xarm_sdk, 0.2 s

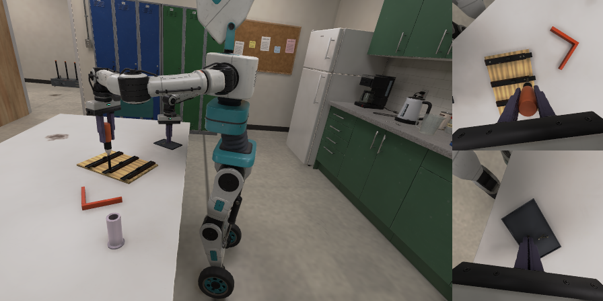R 417 -174 15, 0 0 -100, 85 52 0, 2. L 514 274 175, 1 -1 -100, 23 97 0, 35. Base. Camera -106 1123 578, 11 -91 -40, -98 -16 11
right.set_servo_cartesian([417.2, -174.5, 15.1, 179.8, 0.0, 121.4])
right.set_gripper_position(11)
left.set_servo_cartesian([514.0, 273.5, 175.4, -179.9, 0.9, 166.4])
left.set_gripper_position(232)
base.move(0.0, 0.0, 0.0)

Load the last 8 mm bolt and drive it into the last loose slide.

right.set_servo_cartesian([417.5, -172.9, 26.0, 180.2, -1.1, 121.4])
right.set_gripper_position(0)
left.set_servo_cartesian([513.6, 274.8, 168.7, -180.0, 0.5, 166.4])
left.set_gripper_position(168)
